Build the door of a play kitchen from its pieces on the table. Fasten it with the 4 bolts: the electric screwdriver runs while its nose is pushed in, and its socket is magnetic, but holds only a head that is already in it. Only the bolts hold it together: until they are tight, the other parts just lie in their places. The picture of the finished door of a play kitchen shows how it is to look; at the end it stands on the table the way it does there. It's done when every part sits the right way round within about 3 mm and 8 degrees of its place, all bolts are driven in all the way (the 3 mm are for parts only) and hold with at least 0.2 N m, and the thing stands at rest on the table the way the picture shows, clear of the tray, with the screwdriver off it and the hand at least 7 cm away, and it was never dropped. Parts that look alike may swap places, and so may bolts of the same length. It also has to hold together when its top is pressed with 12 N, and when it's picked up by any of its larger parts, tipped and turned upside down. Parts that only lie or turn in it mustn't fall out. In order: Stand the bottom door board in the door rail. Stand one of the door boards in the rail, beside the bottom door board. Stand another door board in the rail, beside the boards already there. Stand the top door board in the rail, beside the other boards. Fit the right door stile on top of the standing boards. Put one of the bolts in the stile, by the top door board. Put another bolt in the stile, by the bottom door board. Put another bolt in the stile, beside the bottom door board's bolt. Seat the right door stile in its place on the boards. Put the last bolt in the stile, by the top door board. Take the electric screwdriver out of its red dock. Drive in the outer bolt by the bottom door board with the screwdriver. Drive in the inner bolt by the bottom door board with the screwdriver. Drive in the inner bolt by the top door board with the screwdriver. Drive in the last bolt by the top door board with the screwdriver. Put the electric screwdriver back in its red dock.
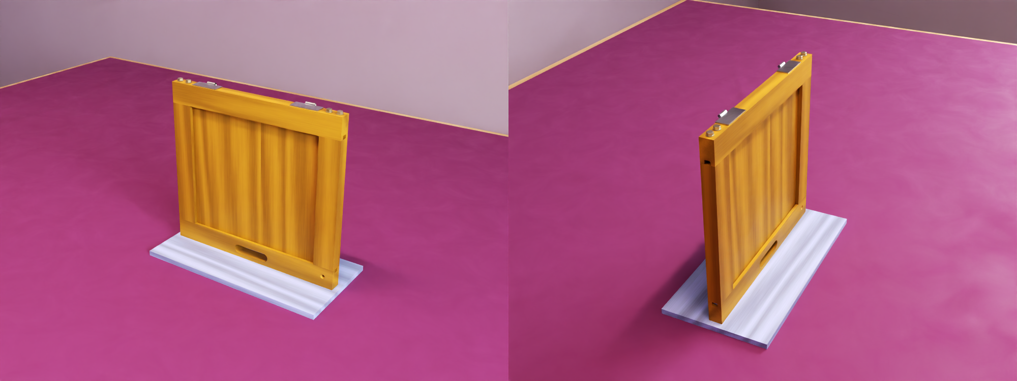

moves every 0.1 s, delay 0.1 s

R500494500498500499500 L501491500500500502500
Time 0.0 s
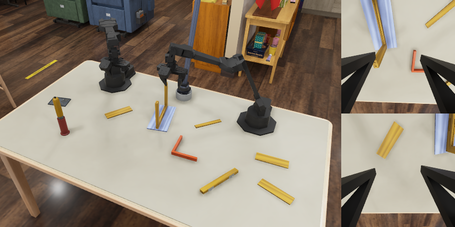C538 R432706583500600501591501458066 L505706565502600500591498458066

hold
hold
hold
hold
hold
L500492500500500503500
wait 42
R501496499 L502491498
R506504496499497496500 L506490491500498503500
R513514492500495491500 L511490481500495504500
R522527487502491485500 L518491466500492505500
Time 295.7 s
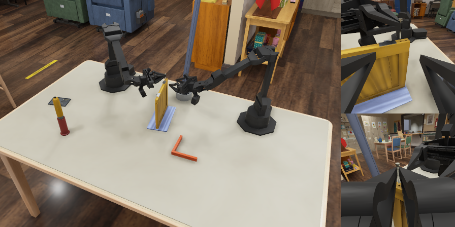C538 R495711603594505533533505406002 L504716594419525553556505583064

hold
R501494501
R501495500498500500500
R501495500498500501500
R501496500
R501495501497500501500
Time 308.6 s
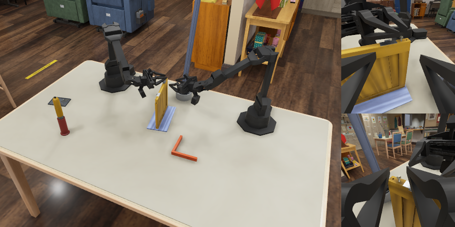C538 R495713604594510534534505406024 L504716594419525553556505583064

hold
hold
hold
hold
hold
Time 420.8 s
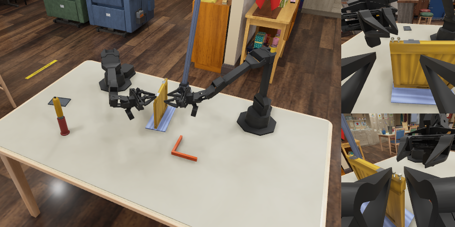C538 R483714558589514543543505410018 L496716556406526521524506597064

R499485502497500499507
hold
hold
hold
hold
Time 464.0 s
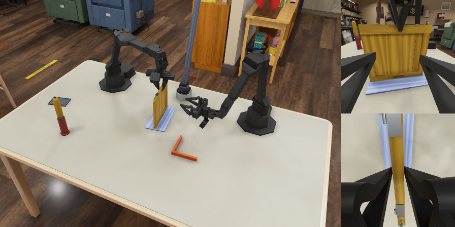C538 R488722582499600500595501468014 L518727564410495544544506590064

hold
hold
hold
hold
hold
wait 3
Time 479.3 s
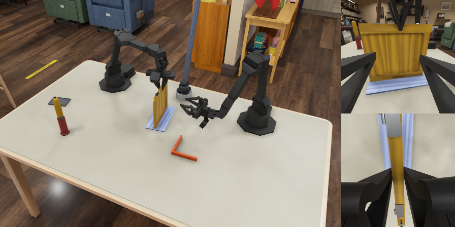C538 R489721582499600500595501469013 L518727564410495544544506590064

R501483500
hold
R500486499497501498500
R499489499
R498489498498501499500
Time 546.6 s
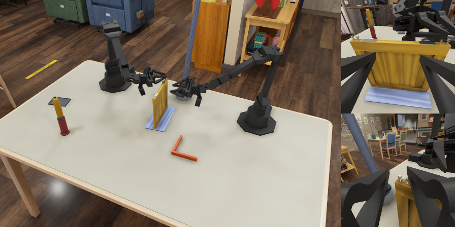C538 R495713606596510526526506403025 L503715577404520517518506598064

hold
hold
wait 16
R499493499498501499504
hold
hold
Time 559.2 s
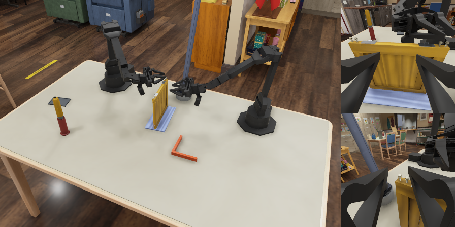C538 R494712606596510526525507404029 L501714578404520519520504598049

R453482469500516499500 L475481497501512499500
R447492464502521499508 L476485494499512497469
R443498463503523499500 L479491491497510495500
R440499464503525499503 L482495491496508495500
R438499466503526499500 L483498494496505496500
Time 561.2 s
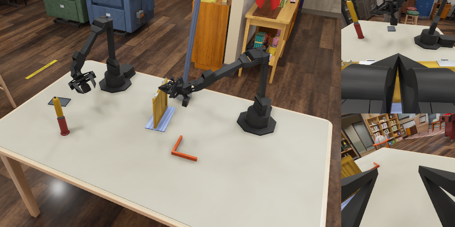C538 R390720576551513415416529454060 L487713576411529536537499593000

R432505472497513512500
R436503466496511514500
R442502464496508514497
R450502467497507513500
R460502474497505510500
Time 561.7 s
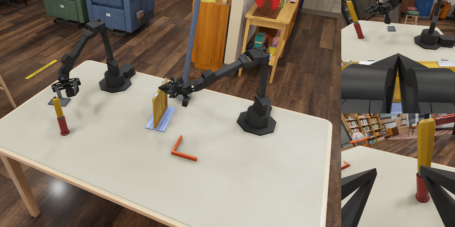C538 R366724565535518408406513467062 L487713576411529536537499593000

R471501482498504507500
R482498489498502505500
R490495494
R496491497
R498490498498500502500
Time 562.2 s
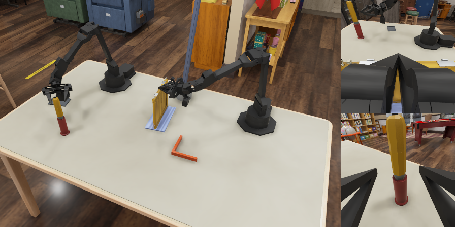C538 R357727560530520407405506471062 L487713576411529536537499593000

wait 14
R499491497498500502497
R501494488498500501500
R503497478498500501491
R506500468
R507500464498500501488
R507498467
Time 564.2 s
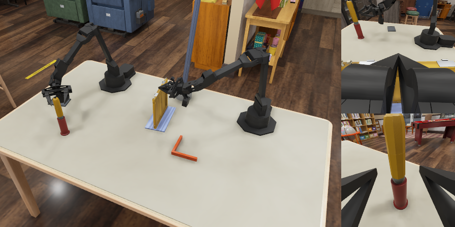C538 R358728555530520407405506470058 L486713576411529536537499593000

R505497472
R503496478
R501495483
R500493488
R499492492498501501503
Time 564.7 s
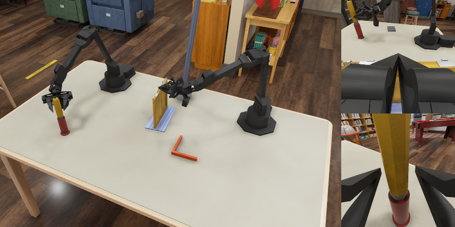C538 R361730546531520407405506470050 L486713576411529536537499593000

hold
R498492497498500501496
hold
hold
R498491497
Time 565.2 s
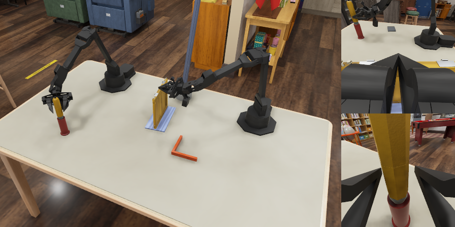C538 R362730544530520407405506471048 L486713576411529536537499593000

hold
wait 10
R499492498498500501460
R499492498498500501460
R499492498498500501460
R498492498498500501464
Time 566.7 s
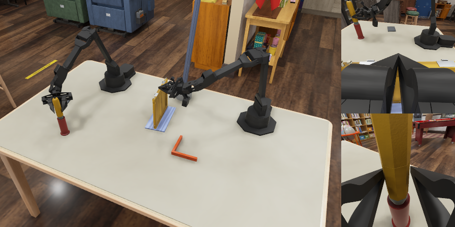C538 R362730544531520407405506470032 L486713576411529536537499593000

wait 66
R497487499497501502500
R498472498496500503500
R500456498495500503500
R500440499
R501424499494500504500
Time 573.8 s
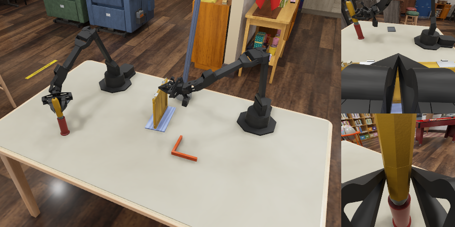C538 R362729544531521407405508470032 L486713576411529536537499593000

R501415500
R501410501
R502407503
R508409502494498505500
R525421497494494505500
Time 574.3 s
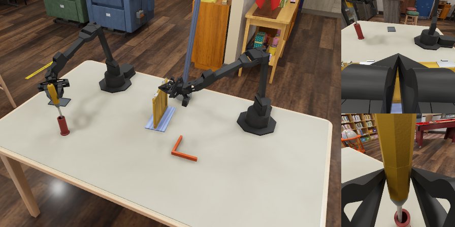C538 R362707544531520407405509470032 L486713576411529536537499593000

R544437490495490504500
R562456483496485503500
R572469480496483502500
R575472482496483502500
R574474485496484501500
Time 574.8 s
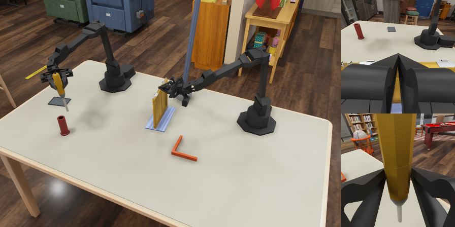C538 R377692539543521412410508458032 L486713576411529536537499593000

R573473489496484501500
R572472492496484501500
R572472495496484500500
R571474498496484500500 L500491500
R570476502496484500500 L501497500500500502500
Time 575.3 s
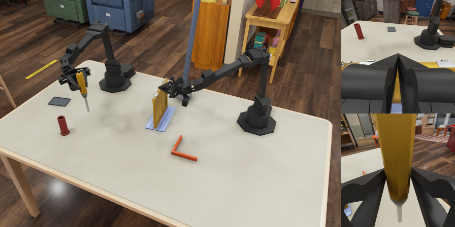C538 R409687534563520425423507437032 L486713576411529536537499593000

R569476506496484500500 L501503501501500501500
R568476510497484500500 L502506501501500500500
R568475513497484500500 L501506500
R569475516497484499500 L501504500500500499500
R569475519496484499500 L501507499
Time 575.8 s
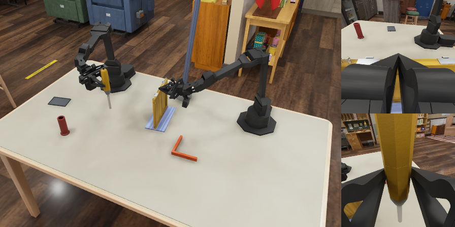C538 R437683537578521441438507422032 L487714576411528536537499593000

R570476522496484499500 L501509499499500498500
R569477525497484499500 L501510499
R567477528497484499500
R564477530497485499500 L501511499499500497500
R560477531496486499500
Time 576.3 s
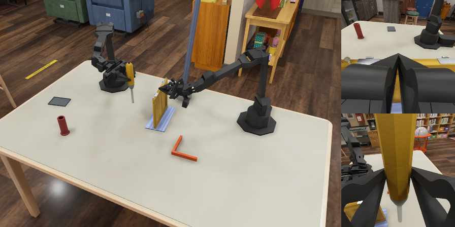C538 R465679546589520459457507410032 L487714576411528536537499593000

R554478531497487499500
R543481527498490498500
R531485521498493498500
R517489513
R507491506
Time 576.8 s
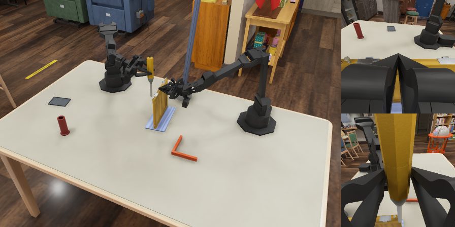C538 R483678555594521473471507405032 L487715576411528536537499593000

hold
R500488503
R499483505497500497500
R499480507496500497500
R499479507
hold
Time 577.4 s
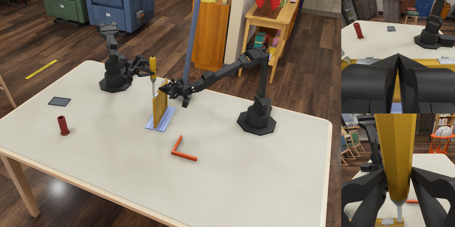C538 R485679557594521474472506404032 L487715576411529536537499593000

hold
hold
hold
hold
hold
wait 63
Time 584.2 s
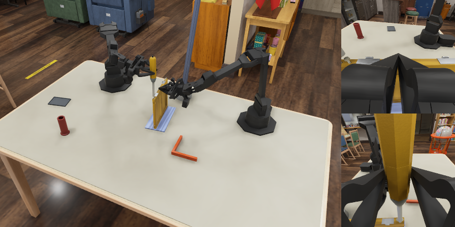C538 R485678557594521474472506404032 L487715576411529536537499593000

hold
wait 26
R499480505495500497500
R499481504494500496500
hold
R499482504
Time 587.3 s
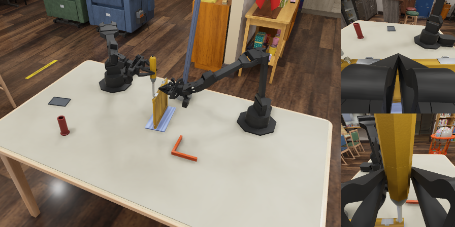C538 R485678557595520474473505404032 L487715576411529536537499593000

R499481504
R499481504
hold
hold
hold
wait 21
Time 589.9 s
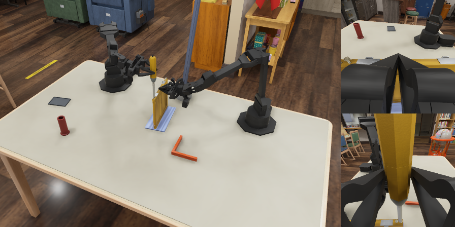C538 R485678557595519474473504404032 L487715576411529536537499593000

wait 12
R500483504497500498500
R501487503
R501489503498499498500
hold
R501490503498499498500
R501492501
R501493500
R501493500499500498500
R500492501
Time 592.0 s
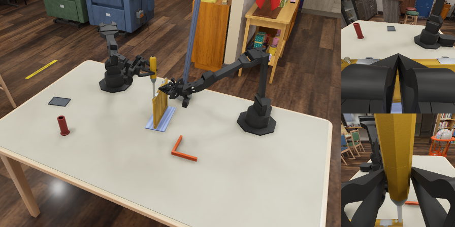C538 R485679557595519475474504404032 L487715576411529536537499593000

R500492501
R500491502
R500487503498500498500
R499486503
hold
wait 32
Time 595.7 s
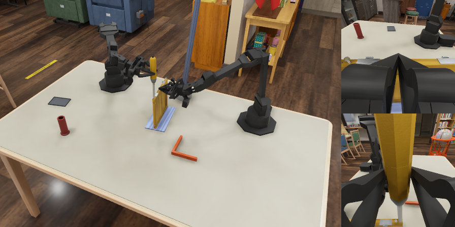C538 R485679556595519475474504404032 L487715576411529536537499593000

hold
hold
R500485503
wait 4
R500486503
R500487503497500499500
R500489503
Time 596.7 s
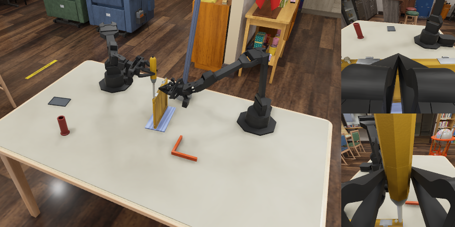C538 R485679556595519475474504404032 L487715576411529536537499593000

R500492503497500500500
R500494503498500500500
R500497503499500501500
R499499502
R499502502499500502500
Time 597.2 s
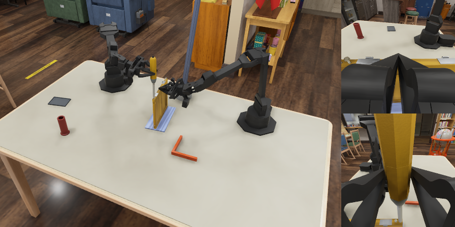C538 R485679557595520475474504404032 L487715576411529536537499593000

R499503501
R498505501
R498505501
R498505501
R498505501
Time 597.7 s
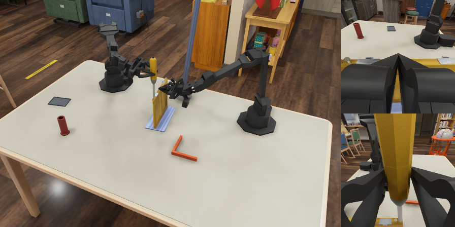C538 R485680557595520475474503403032 L487715576411529536537499593000

R498504500
hold
hold
hold
hold
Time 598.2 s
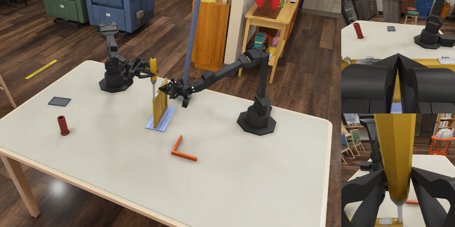C538 R485681557595520475474504404032 L487715576411529536537499593000

R498504500
hold
hold
R498504500
hold
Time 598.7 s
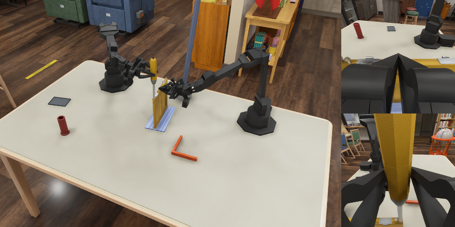C538 R485681557595520475474504404032 L487715576411529536537499593000

R498505500
hold
R498505500499501502500
hold
hold
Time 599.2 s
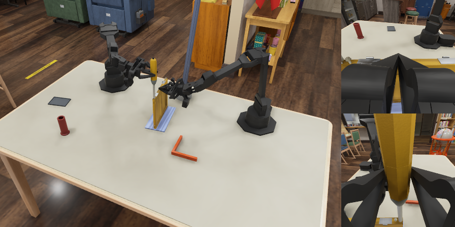C538 R485681557595520475474504404032 L487715576411529536537499593000

hold
hold
hold
R497504500
hold
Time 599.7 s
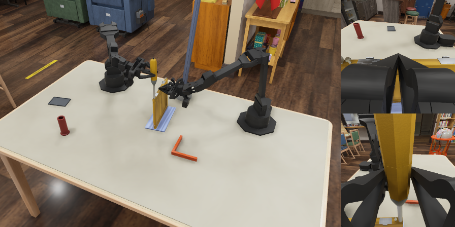C538 R485681557595520475474504404032 L487715576411529536537499593000

R498504500
hold
hold
hold
hold
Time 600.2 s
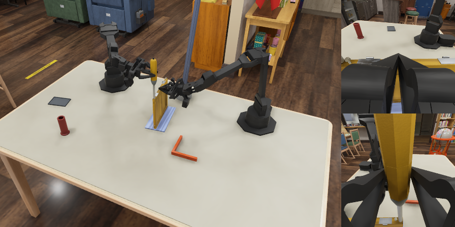C538 R485681557595520475473504404032 L487715576411529536537499593000

R497504501
hold
hold
R497504500
hold
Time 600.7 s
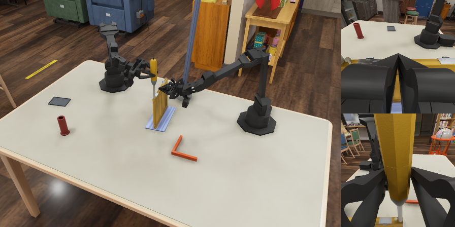C538 R485682557595520475474503404032 L487715576411529536537499593000

hold
hold
R498505499
hold
R498505500
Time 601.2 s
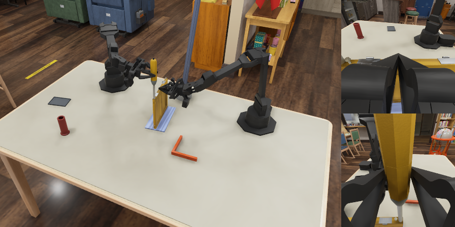C538 R485682557595520475474503404032 L487715576411529536537499593000

hold
hold
hold
R497504500
R497504499
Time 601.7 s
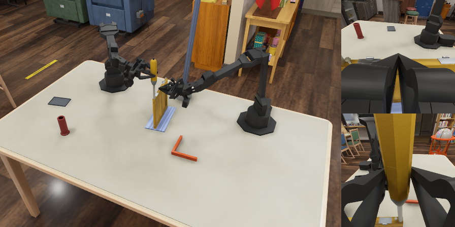C538 R485682557595520475473503404032 L487715576411529536537499593000

R498505499
hold
hold
R498506499
hold
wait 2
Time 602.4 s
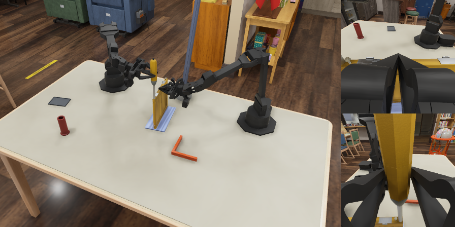C538 R485682557595520474473503404032 L487715576411529536537499593000

hold
hold
hold
hold
hold
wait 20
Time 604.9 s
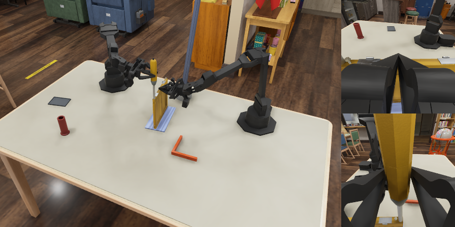C538 R485682557595520474473503404032 L487715576411529536537499593000

hold
hold
hold
hold
hold
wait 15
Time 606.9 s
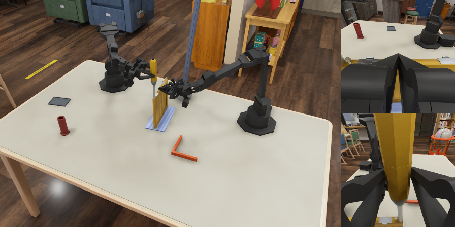C538 R485682557595520474473504404032 L487715576411529536537499593000

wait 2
R498498500
R497479504497500499500
R496465506495500498500
R496461507
R496458507
